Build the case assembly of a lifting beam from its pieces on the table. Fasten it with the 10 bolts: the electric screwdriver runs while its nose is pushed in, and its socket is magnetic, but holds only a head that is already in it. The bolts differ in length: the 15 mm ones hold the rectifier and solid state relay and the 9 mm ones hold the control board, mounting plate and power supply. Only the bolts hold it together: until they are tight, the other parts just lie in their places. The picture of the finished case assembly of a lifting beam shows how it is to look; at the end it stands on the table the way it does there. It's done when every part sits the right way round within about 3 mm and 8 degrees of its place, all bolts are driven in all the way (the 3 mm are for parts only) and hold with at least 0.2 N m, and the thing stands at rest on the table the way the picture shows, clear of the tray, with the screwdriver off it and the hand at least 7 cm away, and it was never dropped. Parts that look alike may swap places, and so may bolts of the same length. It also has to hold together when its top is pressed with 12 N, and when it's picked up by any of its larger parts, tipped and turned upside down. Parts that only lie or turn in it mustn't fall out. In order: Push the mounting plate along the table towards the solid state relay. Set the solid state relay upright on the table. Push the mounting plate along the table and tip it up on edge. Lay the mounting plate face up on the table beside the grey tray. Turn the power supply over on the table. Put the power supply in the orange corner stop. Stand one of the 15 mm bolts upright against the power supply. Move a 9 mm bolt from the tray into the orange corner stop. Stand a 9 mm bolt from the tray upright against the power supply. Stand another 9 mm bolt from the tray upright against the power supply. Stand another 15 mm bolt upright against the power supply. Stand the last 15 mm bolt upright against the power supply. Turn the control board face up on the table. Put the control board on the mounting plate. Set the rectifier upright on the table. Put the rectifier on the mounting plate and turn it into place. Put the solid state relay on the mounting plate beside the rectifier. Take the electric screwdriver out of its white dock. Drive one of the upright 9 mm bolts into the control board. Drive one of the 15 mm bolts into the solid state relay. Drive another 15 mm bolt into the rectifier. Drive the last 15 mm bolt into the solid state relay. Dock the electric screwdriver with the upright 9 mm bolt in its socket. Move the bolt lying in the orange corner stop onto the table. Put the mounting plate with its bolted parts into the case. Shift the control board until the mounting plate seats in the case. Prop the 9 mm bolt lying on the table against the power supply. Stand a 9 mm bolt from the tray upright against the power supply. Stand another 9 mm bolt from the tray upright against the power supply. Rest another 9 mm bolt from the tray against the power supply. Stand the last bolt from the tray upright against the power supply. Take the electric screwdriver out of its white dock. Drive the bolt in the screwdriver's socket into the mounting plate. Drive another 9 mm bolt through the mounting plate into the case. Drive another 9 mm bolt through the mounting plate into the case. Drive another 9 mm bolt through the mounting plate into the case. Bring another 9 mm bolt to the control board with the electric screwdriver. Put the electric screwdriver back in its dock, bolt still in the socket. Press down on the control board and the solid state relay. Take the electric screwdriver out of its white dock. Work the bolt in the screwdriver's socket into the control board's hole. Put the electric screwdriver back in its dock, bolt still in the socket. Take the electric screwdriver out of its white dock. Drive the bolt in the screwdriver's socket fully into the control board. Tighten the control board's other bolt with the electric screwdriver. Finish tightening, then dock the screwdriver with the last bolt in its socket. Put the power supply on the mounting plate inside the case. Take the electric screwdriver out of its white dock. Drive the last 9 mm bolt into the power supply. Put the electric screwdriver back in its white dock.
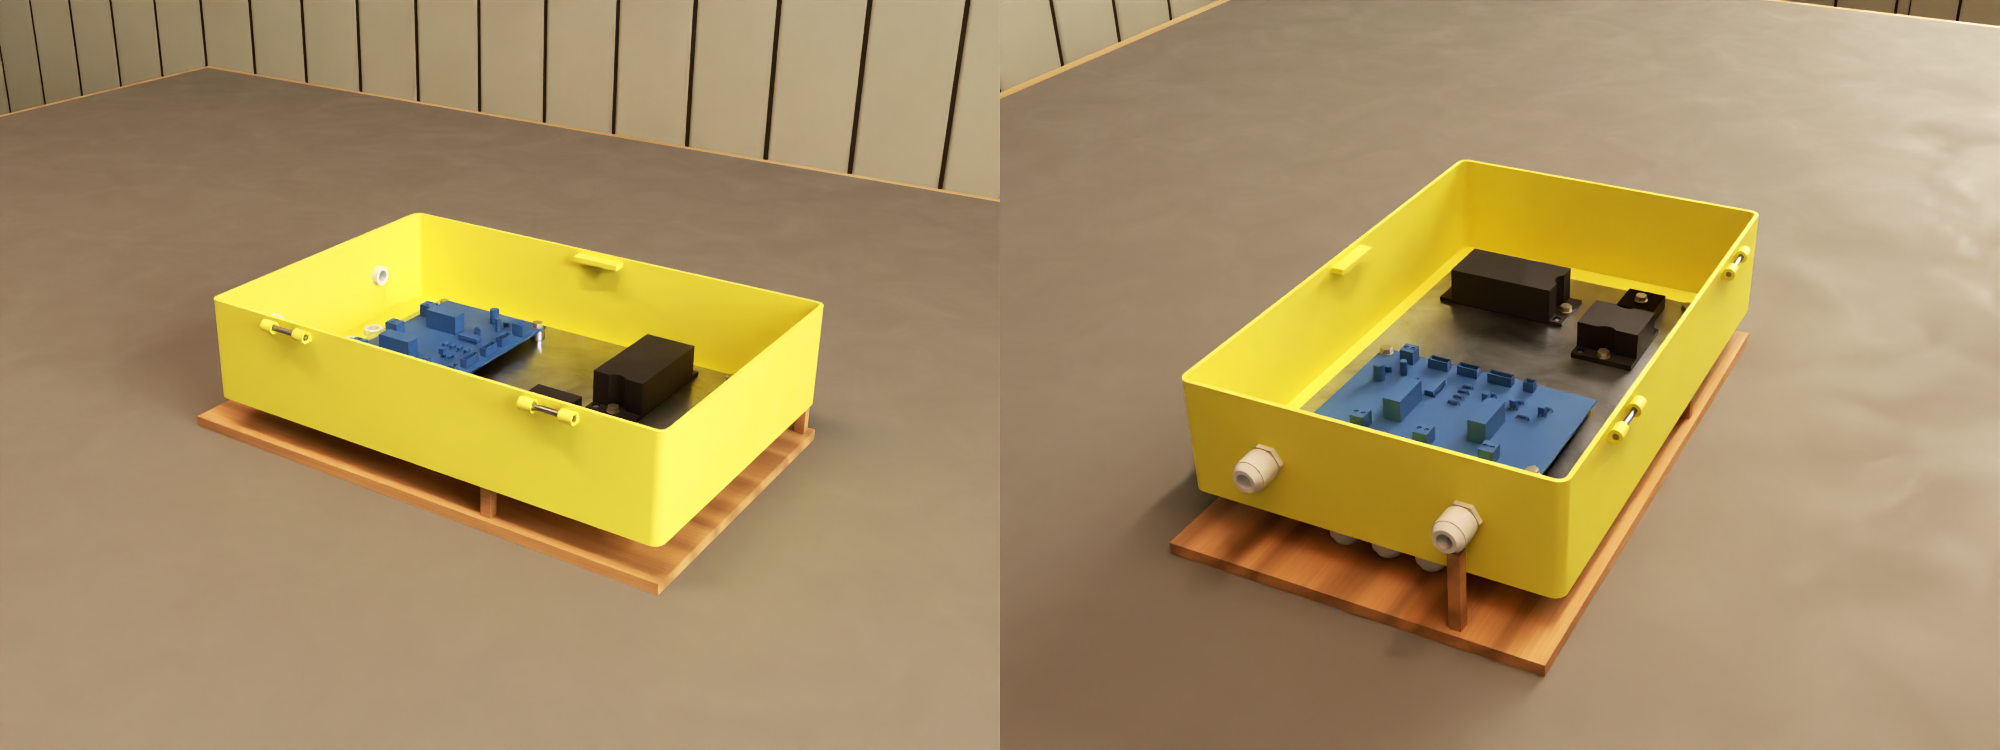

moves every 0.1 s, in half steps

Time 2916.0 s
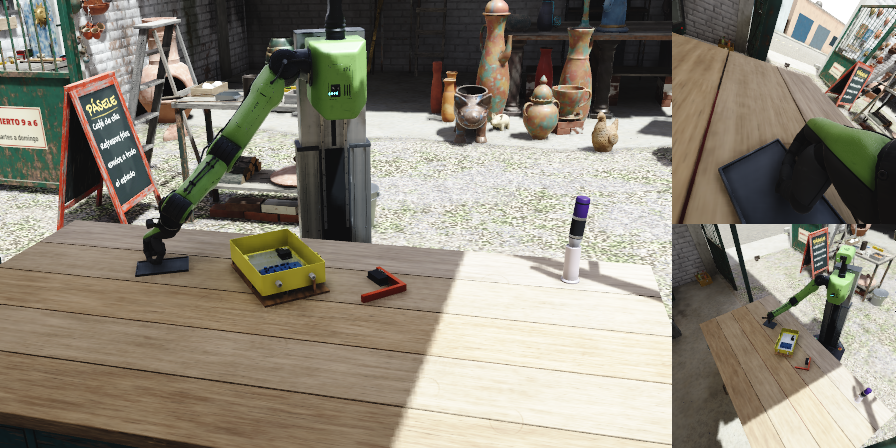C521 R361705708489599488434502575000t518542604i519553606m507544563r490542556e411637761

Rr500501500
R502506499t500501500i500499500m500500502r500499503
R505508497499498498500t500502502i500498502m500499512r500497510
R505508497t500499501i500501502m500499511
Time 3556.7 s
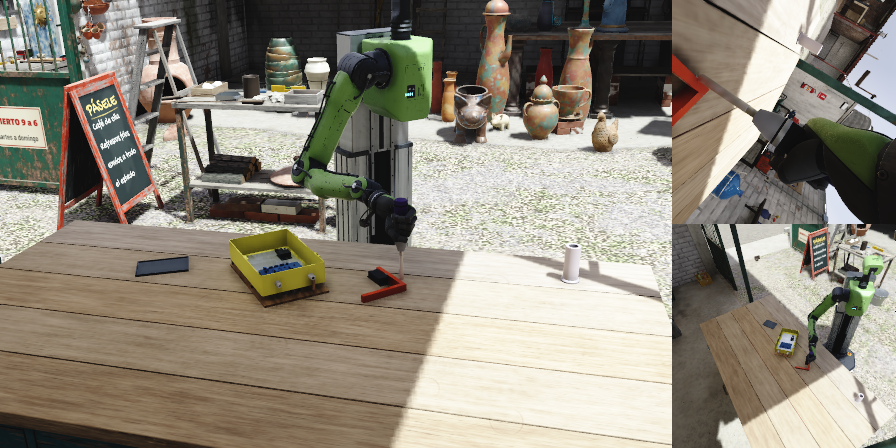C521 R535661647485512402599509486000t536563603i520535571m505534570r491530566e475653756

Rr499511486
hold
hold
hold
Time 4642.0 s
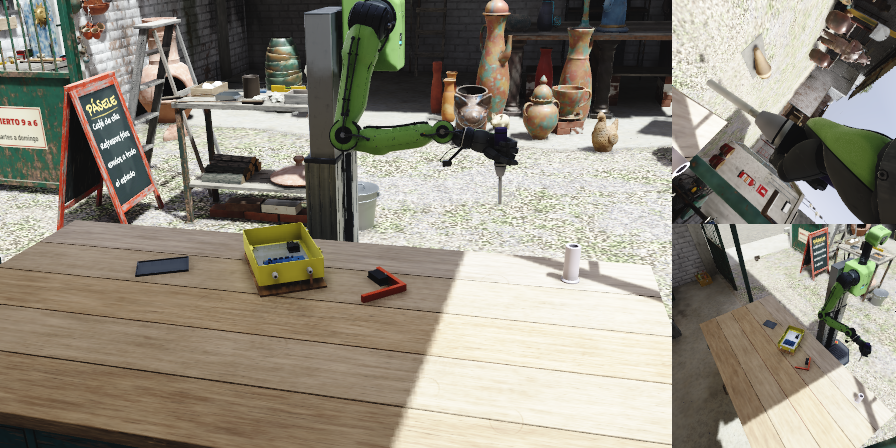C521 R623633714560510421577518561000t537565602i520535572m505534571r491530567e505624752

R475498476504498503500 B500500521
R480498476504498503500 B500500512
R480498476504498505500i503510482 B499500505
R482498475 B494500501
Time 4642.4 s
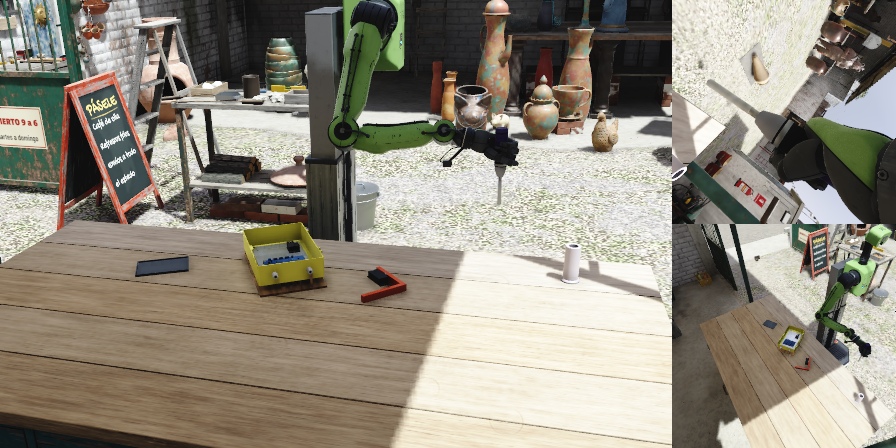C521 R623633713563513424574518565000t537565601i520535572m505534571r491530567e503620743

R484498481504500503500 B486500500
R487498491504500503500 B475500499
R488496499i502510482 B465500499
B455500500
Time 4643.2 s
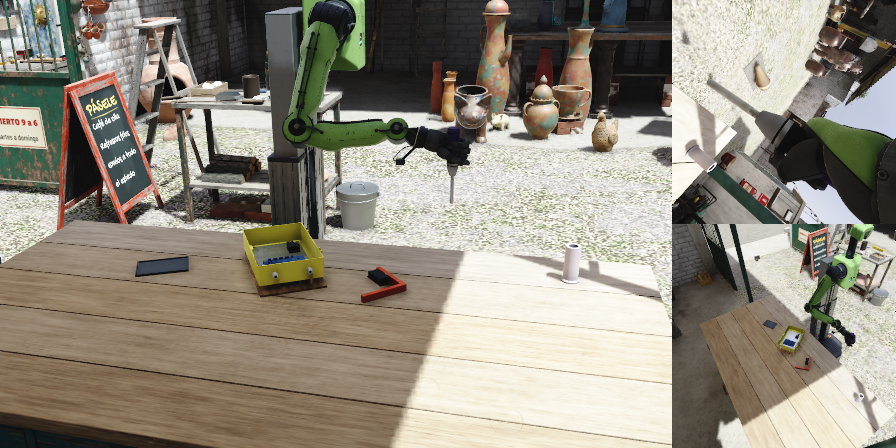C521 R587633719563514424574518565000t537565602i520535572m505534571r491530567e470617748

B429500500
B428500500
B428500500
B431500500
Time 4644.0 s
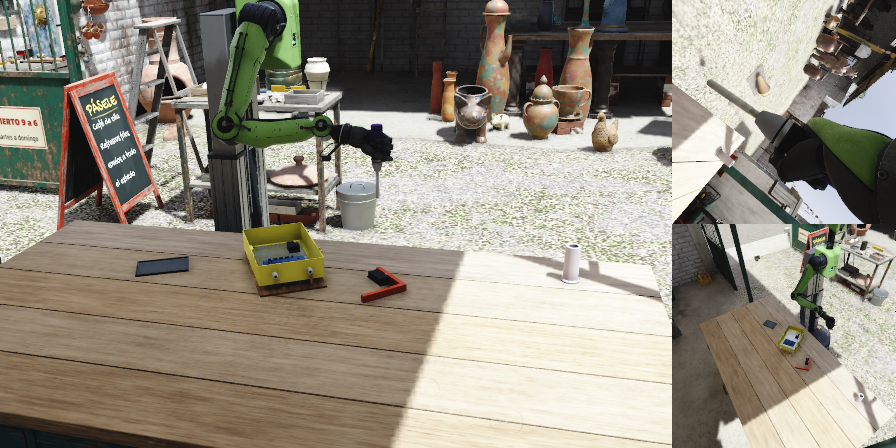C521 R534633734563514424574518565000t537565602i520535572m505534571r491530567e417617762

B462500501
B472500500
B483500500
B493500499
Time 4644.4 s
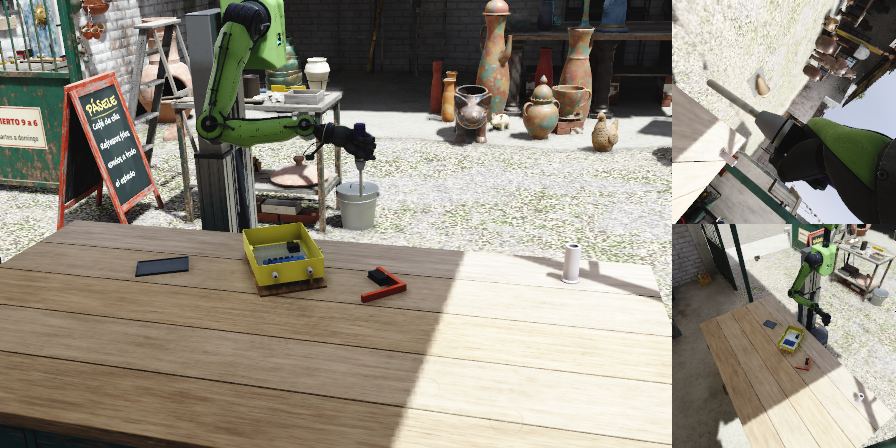C521 R524633737563514424574518565000t537565602i520535572m505534571r491530567e405617765

R500500496502500504500 B499500491
R492502484503500505500 B500500477
R481500469504502509500r499513485 B500500460
R468500460507504510500 B500500445
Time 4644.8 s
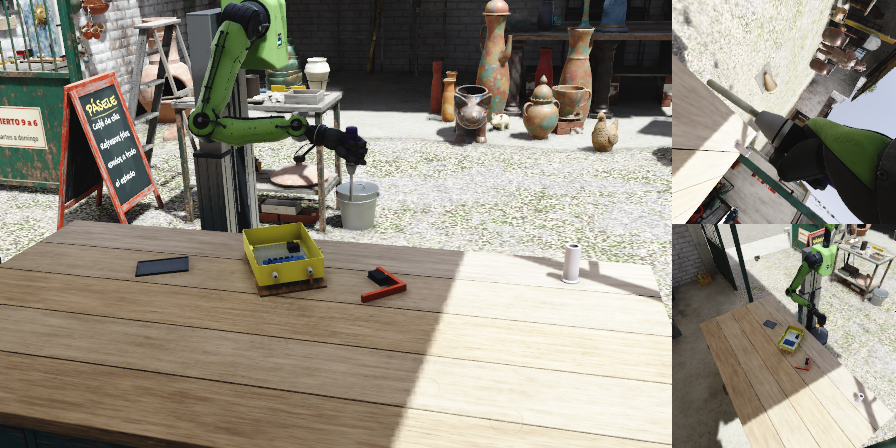C521 R514634725556517419579520558000t537565602i520535572m505534571r491530567e399615762

R464498457508504512500 B500500434
R469500464508506512500 B500500428
R479498474507506510500 B500500427
R489498490r499512484 B500500430
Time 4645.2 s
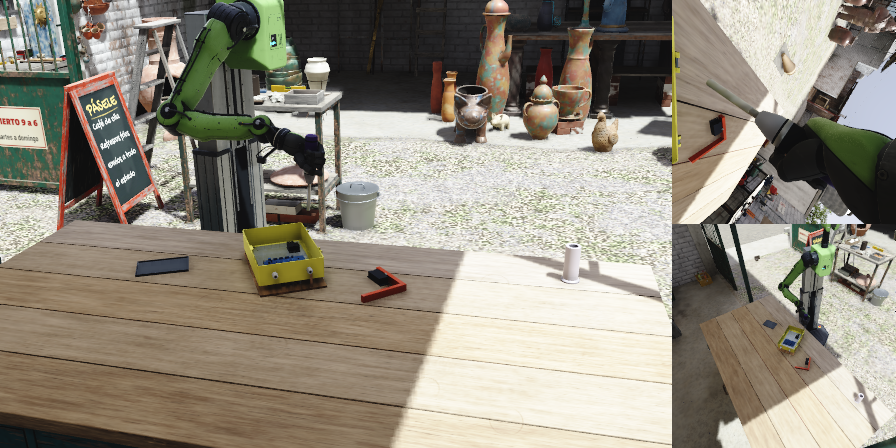C521 R480634702534524409589523539000t537565602i520535572m505534571r491530567e377607760

R496498502501500502500 B500500437
R508498512499498498500 B500500448
R521496521496496495500t496506497 B500500462
R533496528493494494500 B500500479
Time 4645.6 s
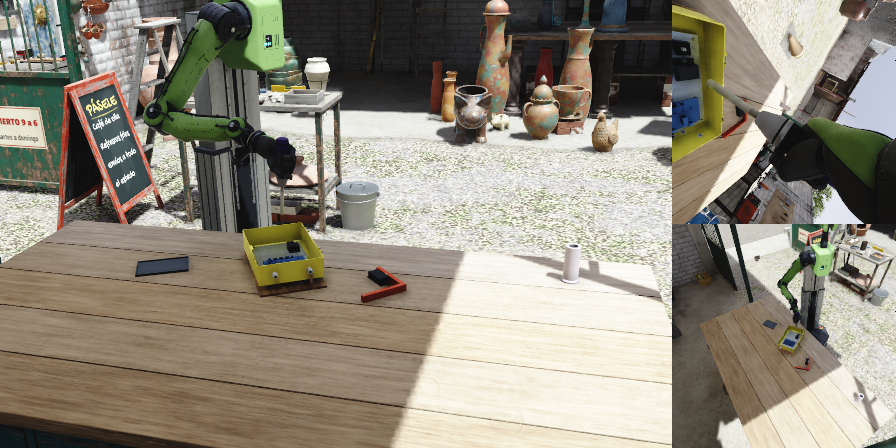C521 R463634698523521405594522528000t537565602i520535572m505534571r491530567e366609769

R541496536492494493500
R539496535492496493500i502510482
R528496527496496495500
R514498516498498496500
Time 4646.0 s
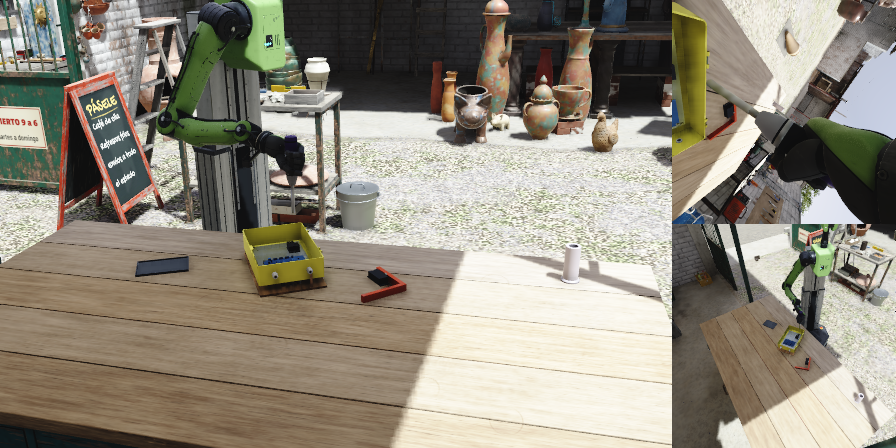C521 R470633704526515405594519528000t536565602i519535572m505534571r491530567e372616779

R502498508
hold
hold
hold
hold
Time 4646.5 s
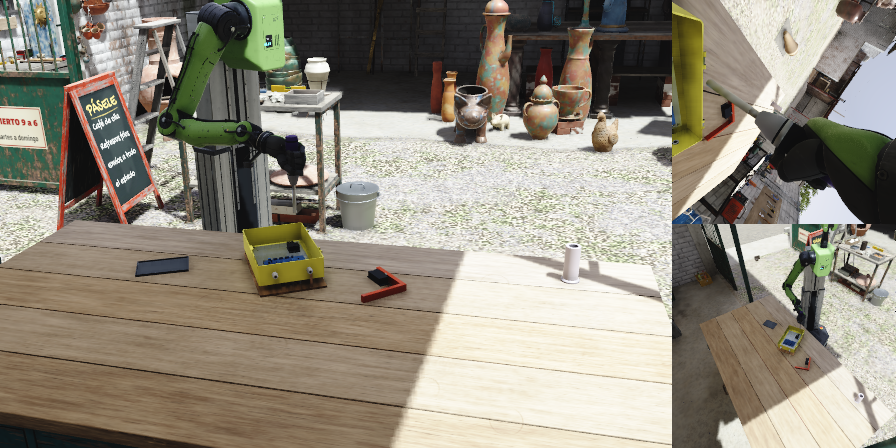C521 R470633704527514405594518529000t536565602i519535572m505534571r491530567e372617779

hold
R500498500
hold
R499498503t498506496m500508486
R498510510
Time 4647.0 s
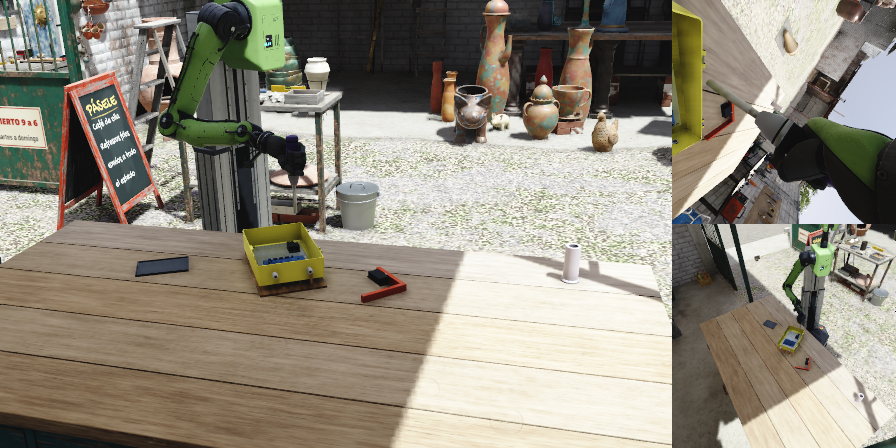C521 R470633704526514405594518529000t536565602i519535572m505534571r491530567e373617779

R498526519
R499546525
R499560525
R497562517
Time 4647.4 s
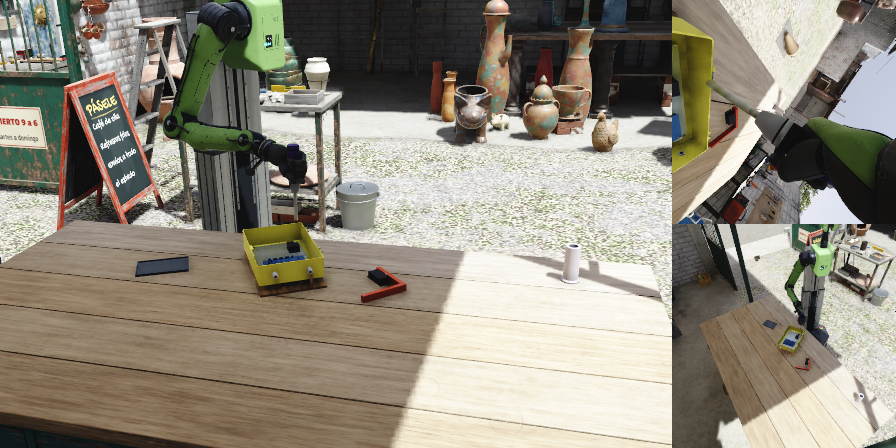C521 R471642708526514405594518529000t537565602i519535572m505534571r491530567e375620786

R495554509
R495542504
R496532502503500501500
R496524502503500501500
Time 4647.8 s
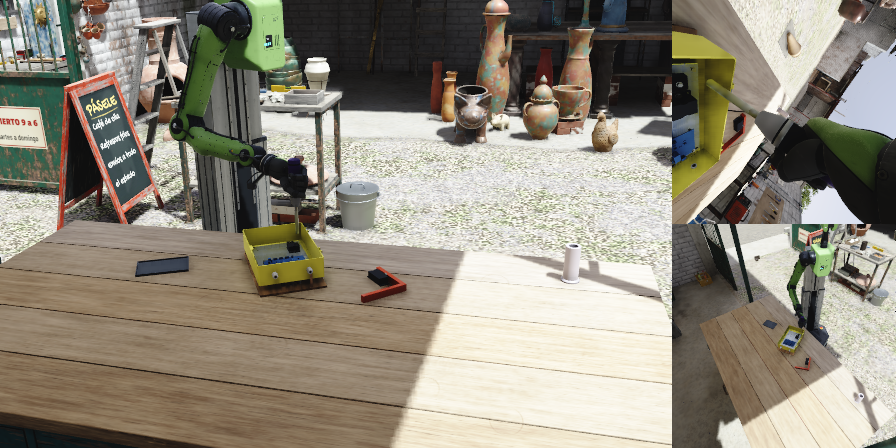C521 R470651708526514404594518528000t537565602i519535572m505534571r491530567e379622790

R497518504503500501500r498512484
R497512504
hold
hold
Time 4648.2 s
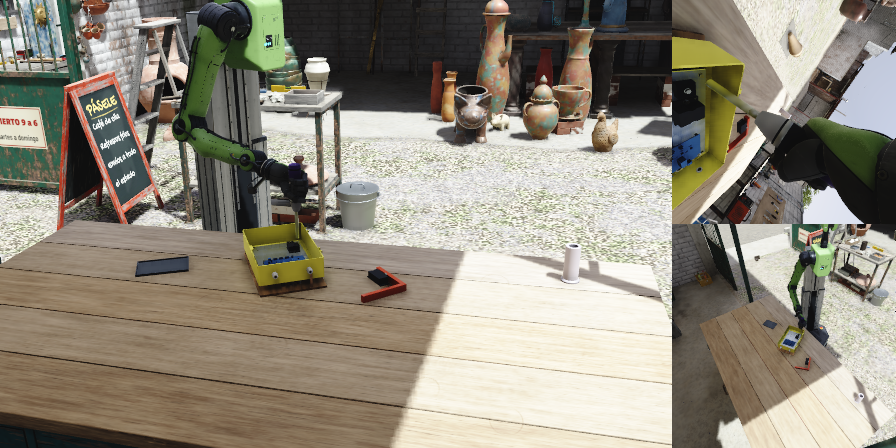C521 R470655708525514404594518527000t537565602i519535572m505534571r491530567e380623791

Rt497505497
hold
hold
Rr499512483
hold
Rm501508486
hold
hold
Rr499512484
Ri503510482
hold
hold
hold
Rm500508486
hold
hold
hold
hold
Ri502510482
hold
hold
hold
hold
hold
Rr500512484
Rt498505498
hold
Rr499512484
hold
hold
hold
hold
Rt497506496m500508486
hold
hold
hold
hold
hold
Rr498512484
hold
hold
hold
hold
Rr499512484
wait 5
Rt497505497
R495500504
R494502505
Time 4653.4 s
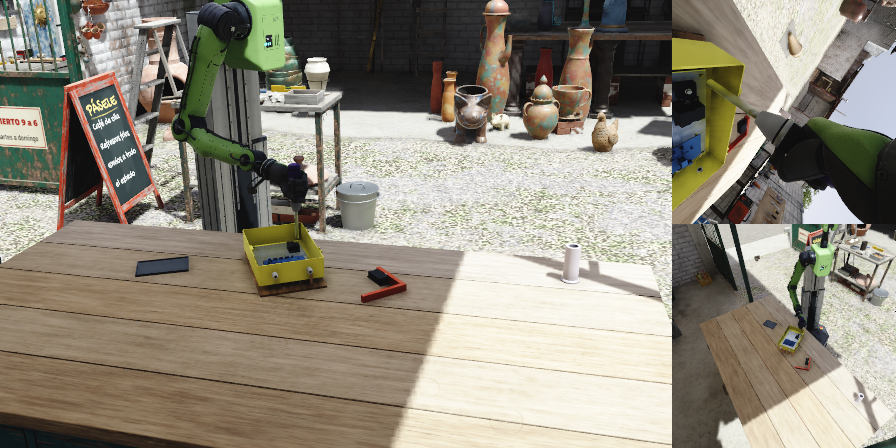C521 R470655708525514404594518528000t537565602i520535572m505534571r491530566e380623791

R494502505
hold
R497500504502500499500
R497504504
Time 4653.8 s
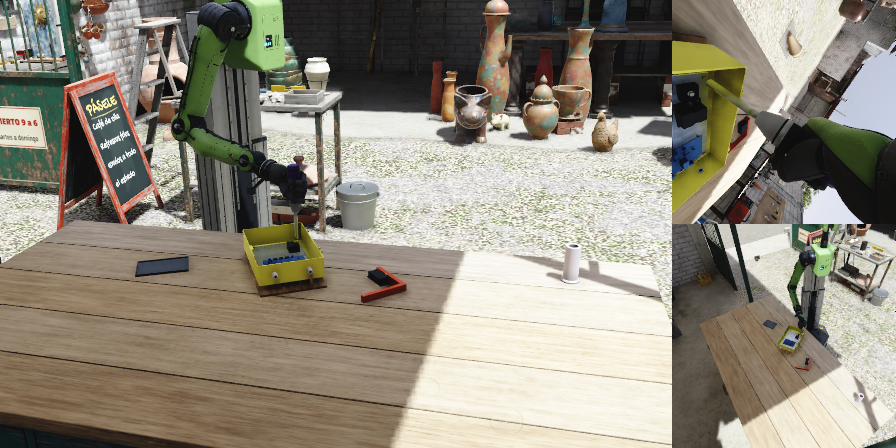C521 R470656709525514404594518528000t537565601i520535572m505534571r491530566e379623791

R497506504
R499506503
hold
hold
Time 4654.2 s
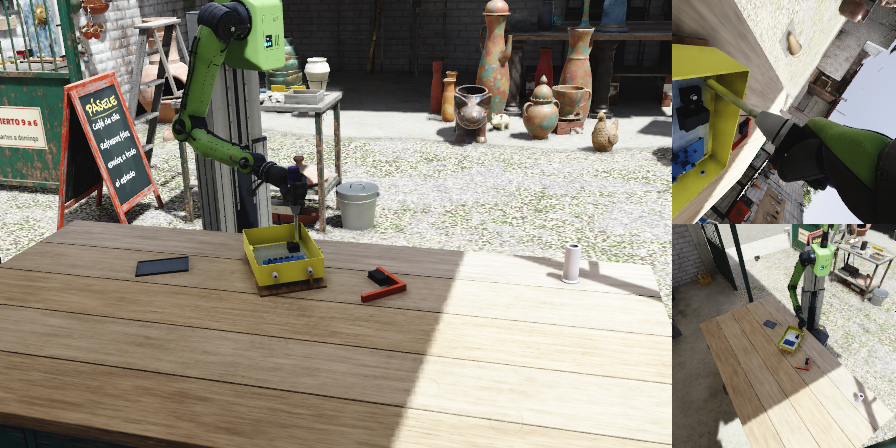C521 R470657709525514404594518528000t537565601i520535572m505534571r491530566e380623792

hold
R496498502
Rr500512484
hold
hold
Rt497505498
hold
hold
hold
Rr499512485
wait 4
Rt497505496r498512484
hold
hold
R499500503
R499502503t498505498
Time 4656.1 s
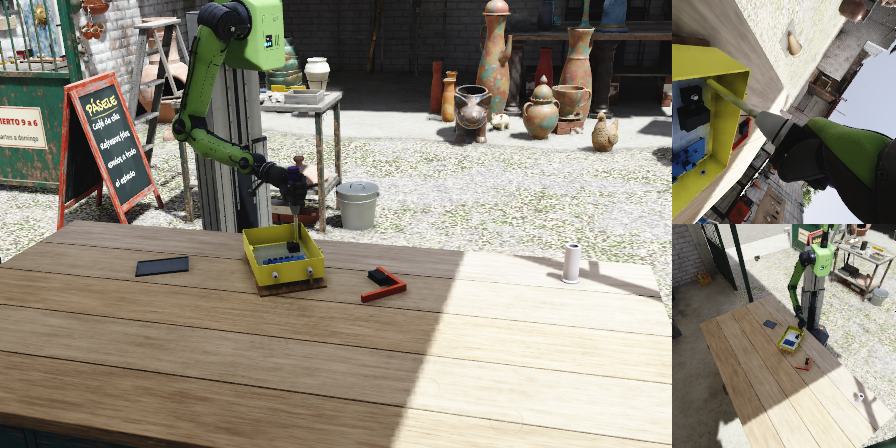C521 R470657709525514404594518528000t536566601i520535572m505534571r491530567e380623792

R498502501
R498502501r499512484
R500502500
R500502500
R499506498
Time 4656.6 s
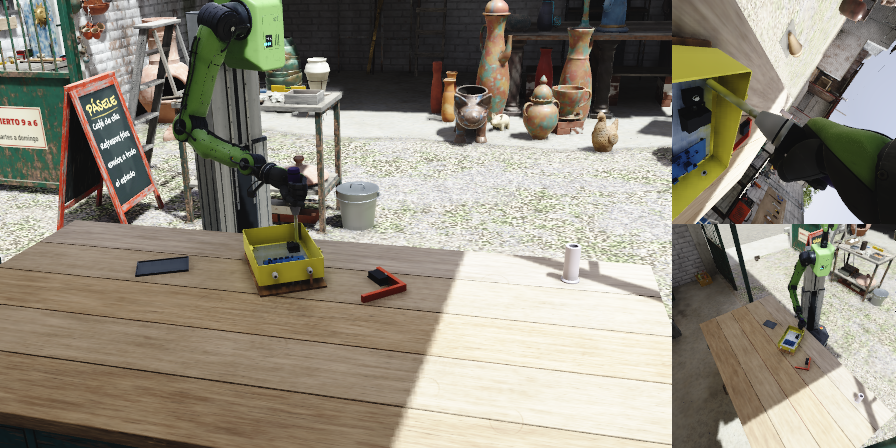C521 R470658709525514404595518527000t537565602i520535572m505534571r491530567e381623792

R501508497
R501508497
R501508497501500502500
hold
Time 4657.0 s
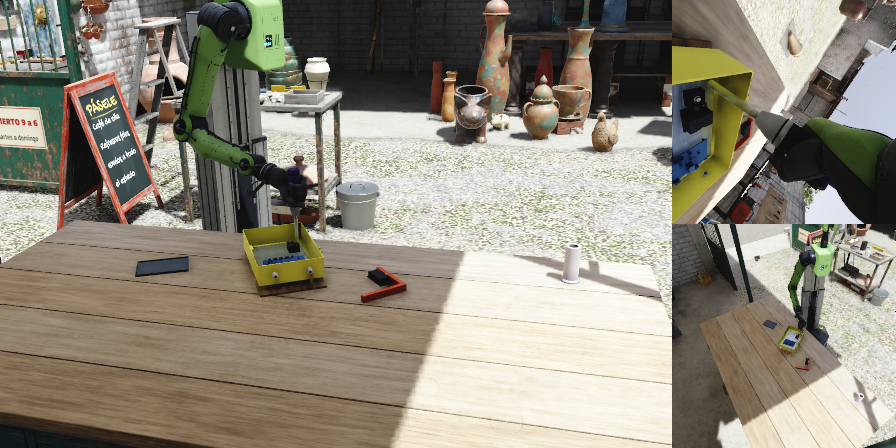C521 R469658708524515404595518527000t537565602i520535572m505534571r491530567e381623792

R501508497500500500500
hold
R501506497
R501508497
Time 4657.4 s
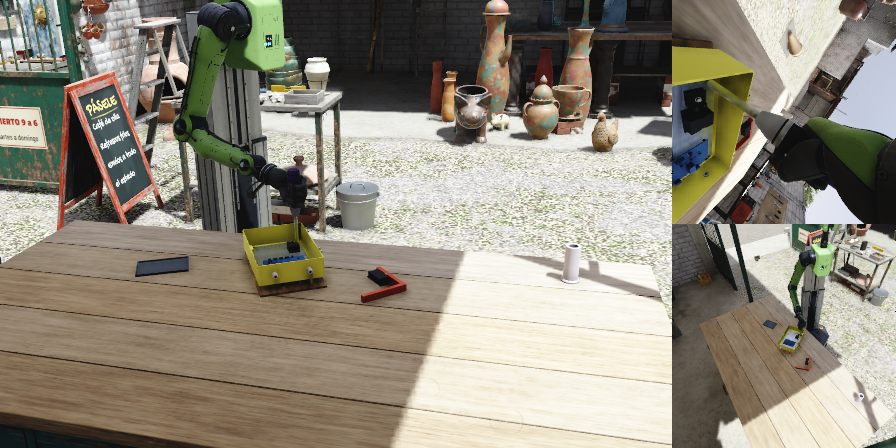C521 R469659708525515404595517527000t537565602i520535572m505534571r491530567e381623791

hold
hold
R503510496r500512484
hold
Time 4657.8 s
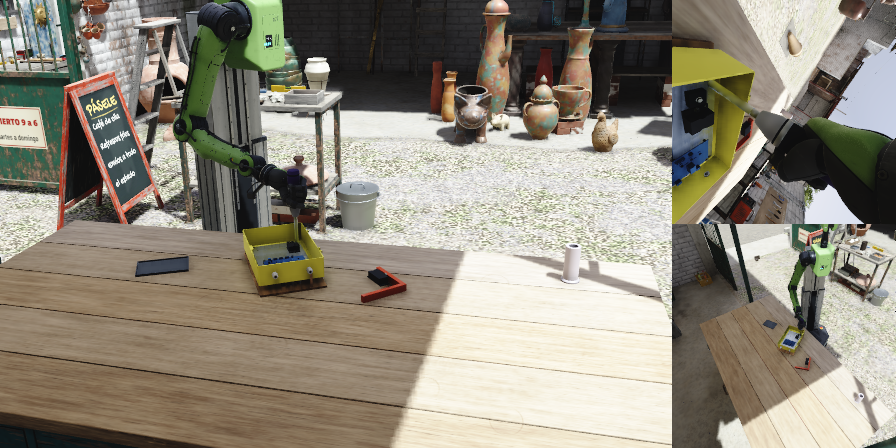C521 R469659708525515404595517527000t537565602i520535572m505534571r491530567e381623791

hold
Rr499512484
hold
hold
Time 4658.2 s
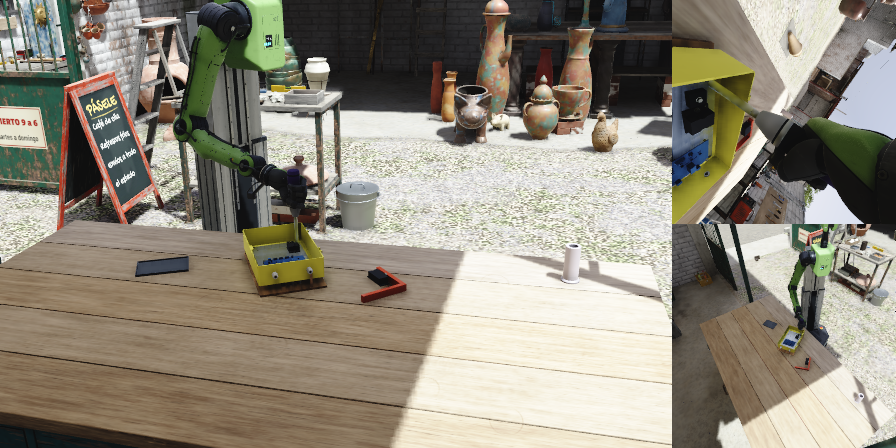C521 R469659708524515404595517527000t537565602i520535571m505534571r491530567e381623791

hold
Ri503510482
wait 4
R502506499
R502502499
R501500502i502510482
R501498502
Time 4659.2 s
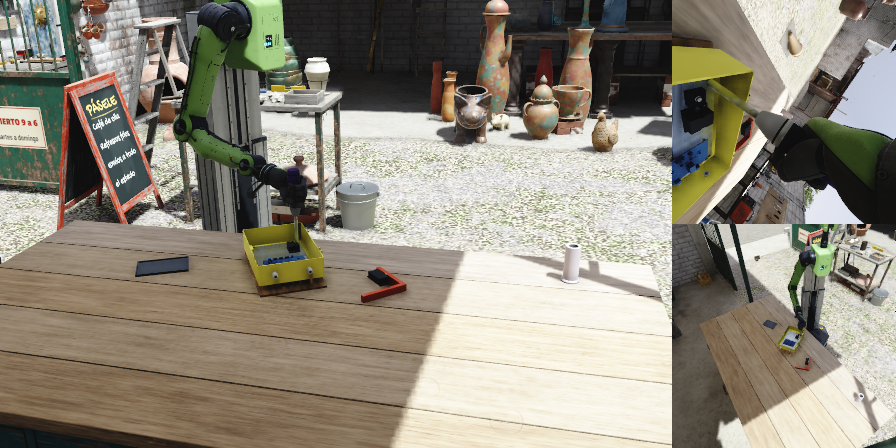C521 R469659708525515404595518527000t537565602i520535571m505534571r491530567e381623791

R499498503
R499498503t497505497
hold
R499498503500500500500r498512484
hold
hold
hold
Rr499512484
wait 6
R499496503
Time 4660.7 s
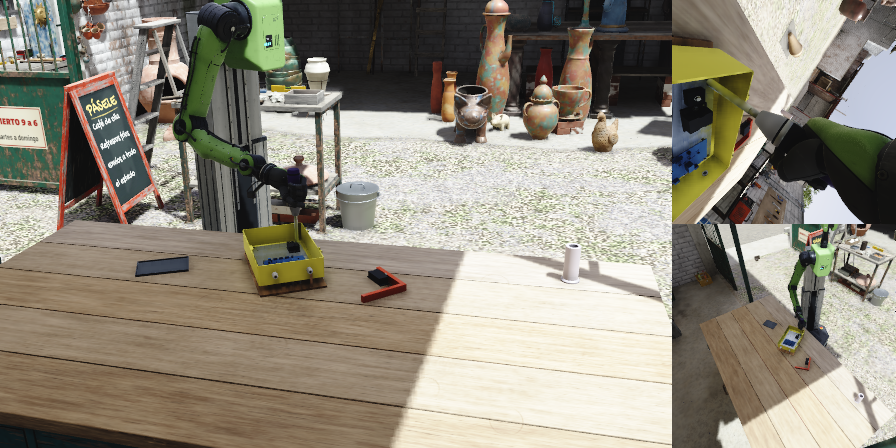C521 R469658709525514404595518527000t537565602i520535571m505534571r491530567e381623792

hold
R499492503
R497490504
R497486504
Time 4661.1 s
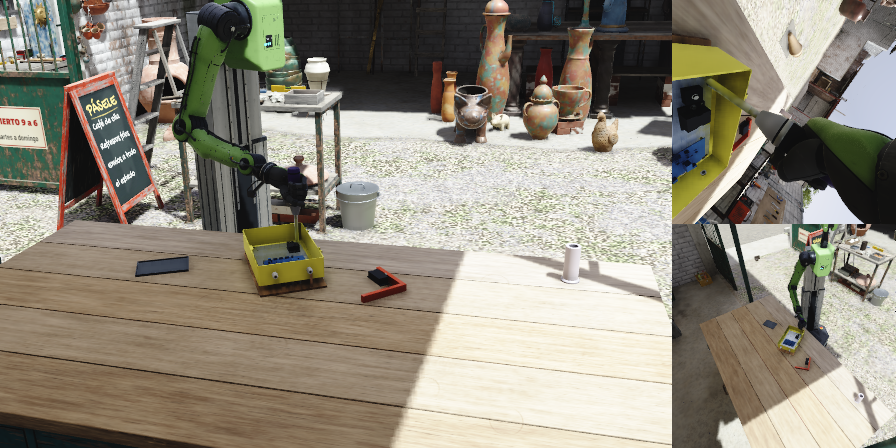C521 R470657709525514404594518528000t537565602i520535571m505534571r491530567e380623792

R497488504503500501500
R497486504
R499486503
R499488503
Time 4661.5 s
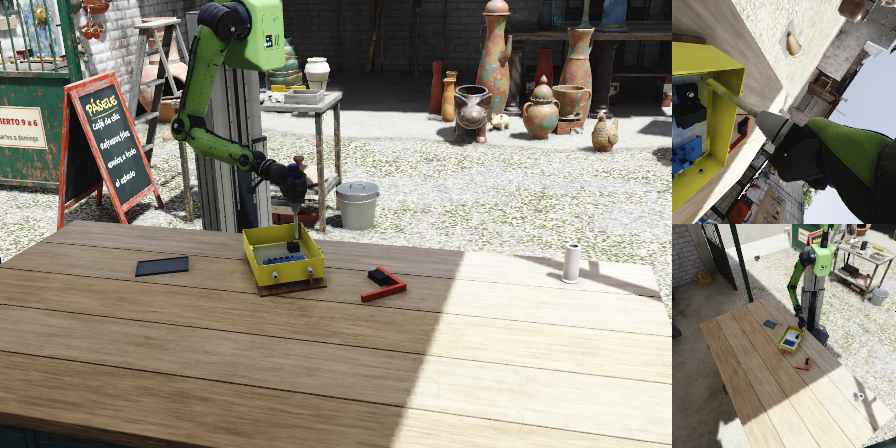C521 R470655709525515404594518528000t537565602i520535571m505534571r491530567e379623791

R498492501500498500500
R496494502
hold
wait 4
R499498503
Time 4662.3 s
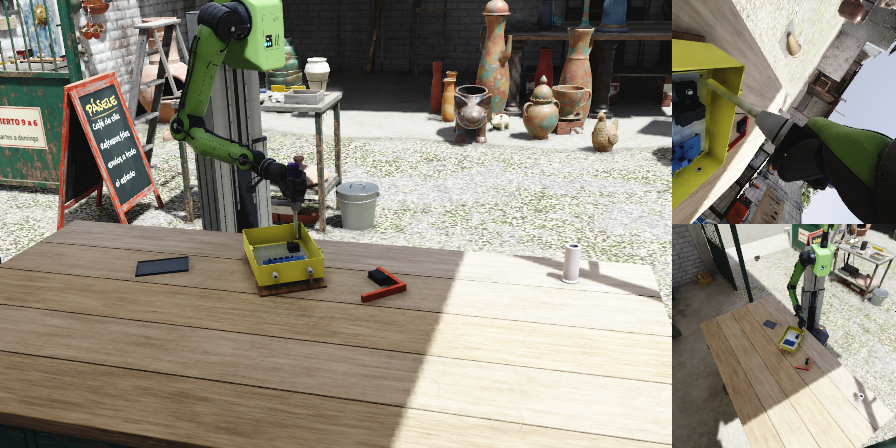C521 R470654709526514404594518528000t537565602i520535571m505534571r491530567e379622791

hold
hold
hold
hold
hold
hold
hold
hold
hold
hold
hold
hold
hold
Rt497504498
hold
Rr499512484
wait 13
Rr499512483
hold
hold
hold
Ri501510482
hold
Rr499512484
Rt497504498
Ri502510482
hold
hold
hold
hold
hold
hold
hold
hold
Ri503510482
hold
hold
R498494501
R499486503
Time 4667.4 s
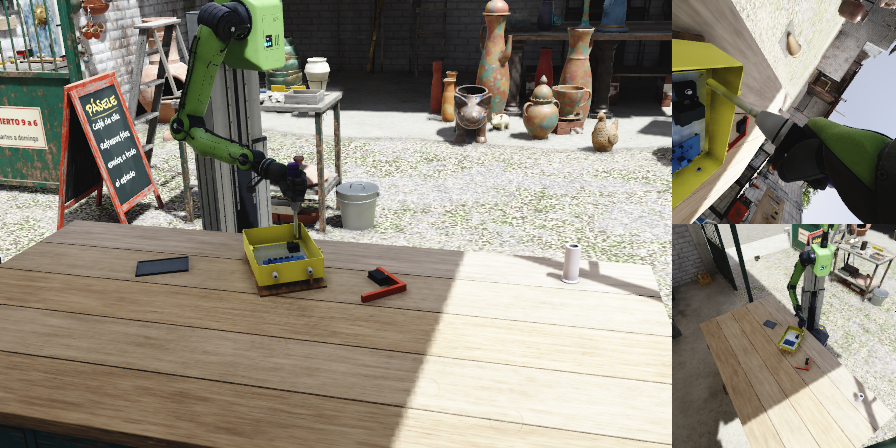C521 R470654709526514404594518528000t536565602i520535571m505534571r491530566e379623791

R499474503
R499462503
R493456494503498501500
R483460482502496499500
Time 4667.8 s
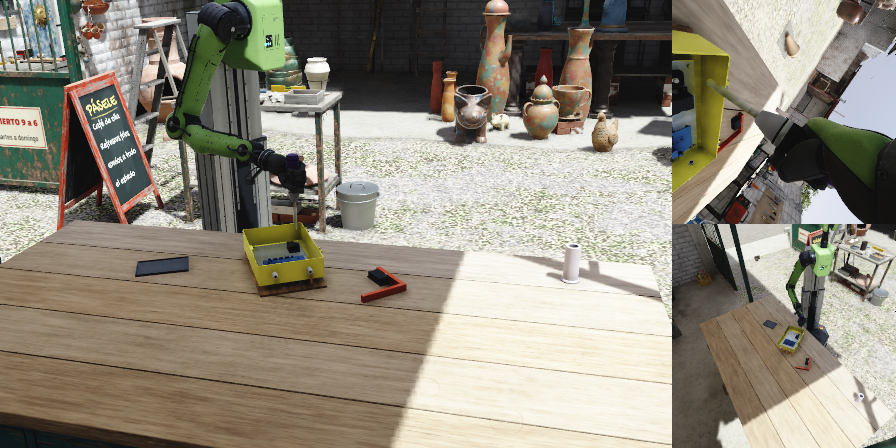C521 R469647708527514405594518529000t536565602i520535571m505534571r491530566e376621789

R476478474t498505497
R480508476
R487528486501502502500
R496532497
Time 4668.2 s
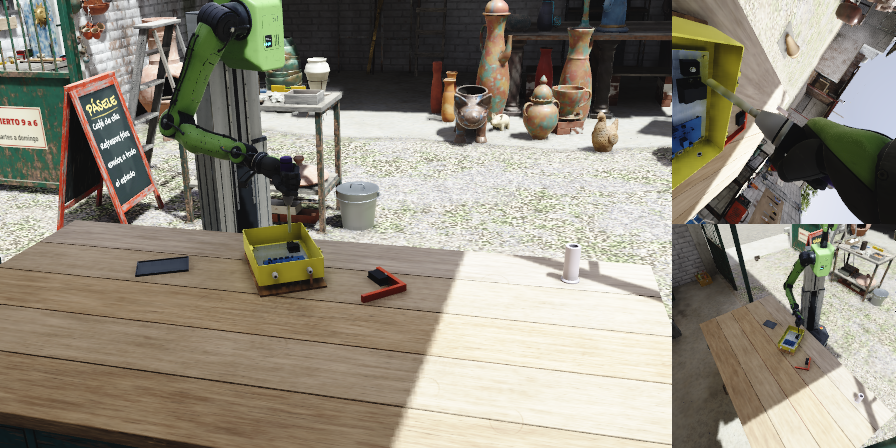C521 R466649704527514405594518530000t537565602i520535571m505534571r491530566e373618784

R501524502
R499520503
R496512502
R496504502503500501500
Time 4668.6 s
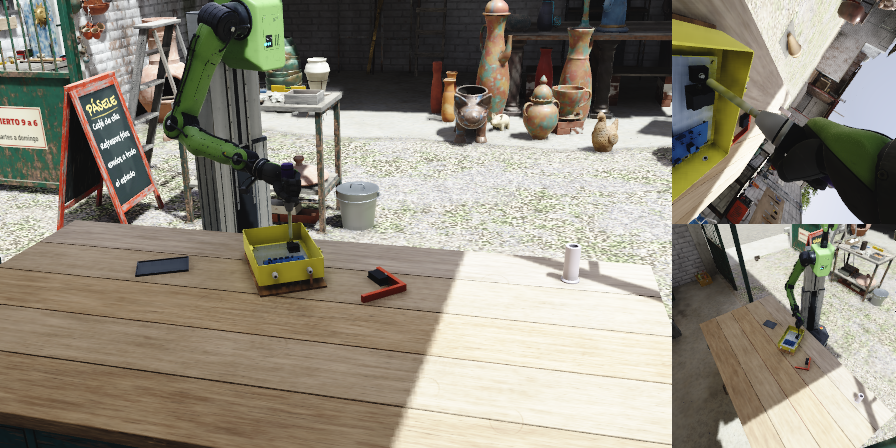C521 R466653704527514405594518529000t537565602i520535571m505534571r491530566e375620785

hold
R499498503i502510482
Rr499512485
hold
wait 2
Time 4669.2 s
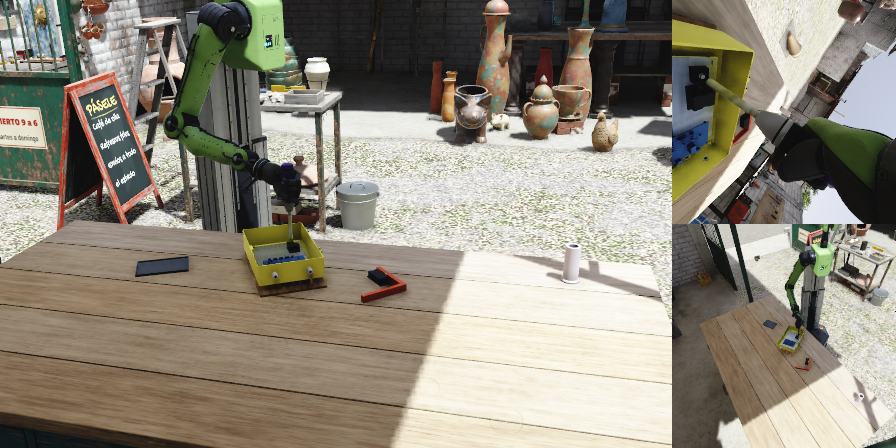C521 R466653704526514405594518529000t537565602i520535571m505534571r491530566e375620785

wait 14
Rr498512484
hold
hold
hold
hold
hold
hold
Rm500509487
hold
Rr499512485
hold
hold
Ri501510483
Rm500508486
hold
Rt497505497r499512484
hold
hold
Ri502510482
hold
hold
hold
hold
hold
Ri503510482
hold
hold
hold
hold
hold
hold
hold
R497498504
R495500504
R495502504
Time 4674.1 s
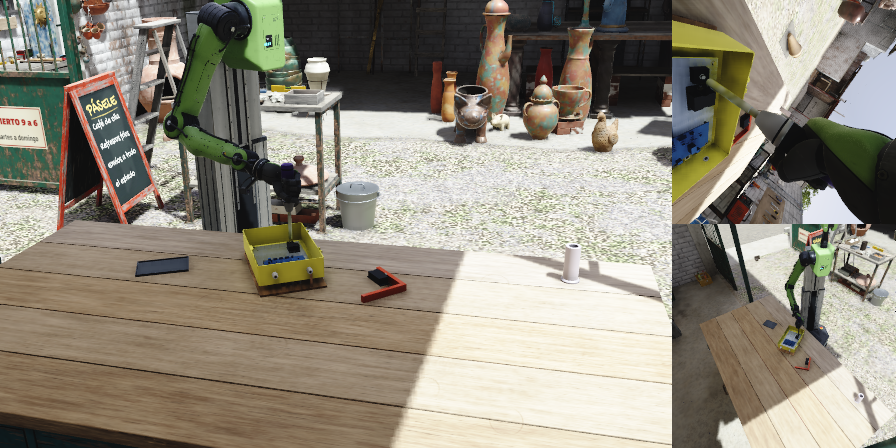C521 R466653704526514405594518529000t536565601i520535571m505534571r491530567e375620786

R497500504500498500500
hold
R499500503
R499504503503500501500
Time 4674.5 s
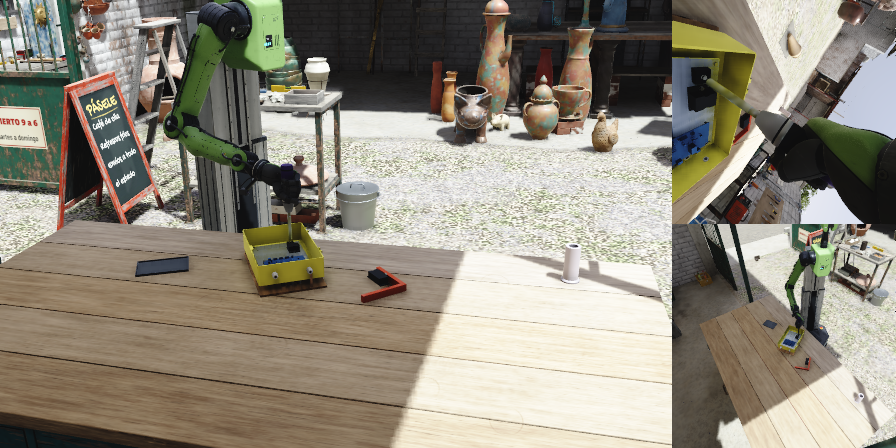C521 R466654704527513405594518529000t536565601i520535571m505534571r491530567e375620786

R499506503
hold
R496500502
hold
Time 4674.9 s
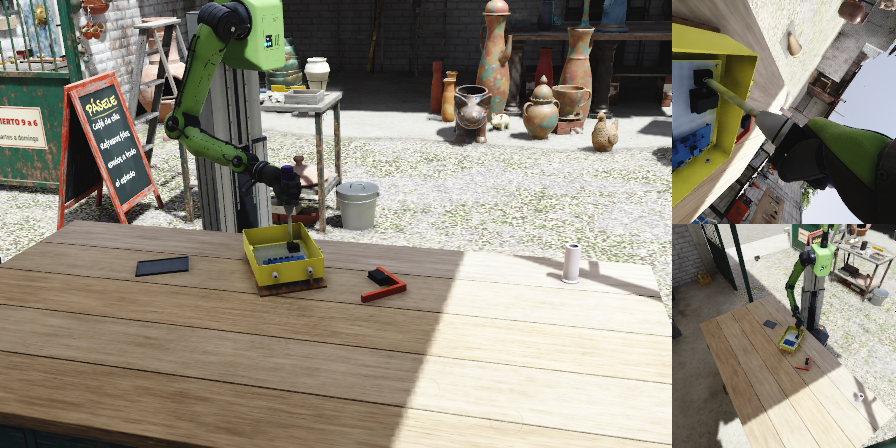C521 R466655704527514405594518529000t536565601i520535571m505534571r491530567e376620786

hold
R499498503
hold
R499498503m501508485
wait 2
Rt498505497
hold
Ri502510483
Rm500508486
Rr499512484
hold
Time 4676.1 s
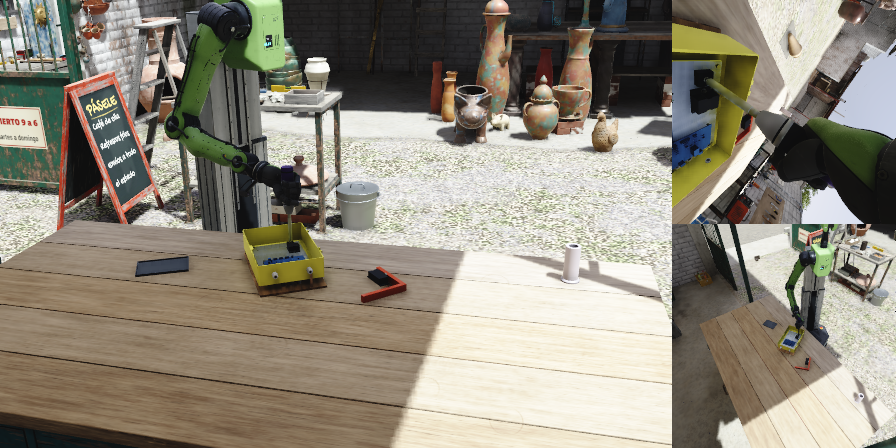C521 R466655704526514405594518529000t537565601i520535571m506534570r491530567e376620786

R499502503
R499504503
R498504501
R498502501502500499500
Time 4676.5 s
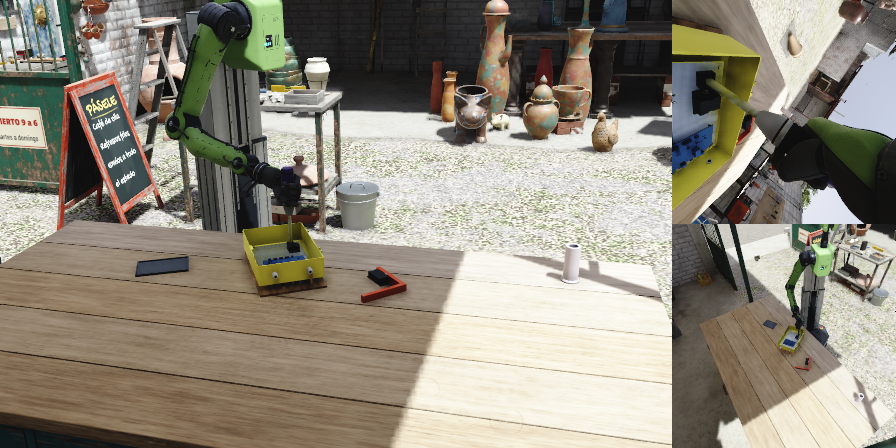C521 R466656704526514404594518528000t537565601i520535571m506534570r491530567e376621786

R499502498
R502502499
R499504498
R501506497501500502500
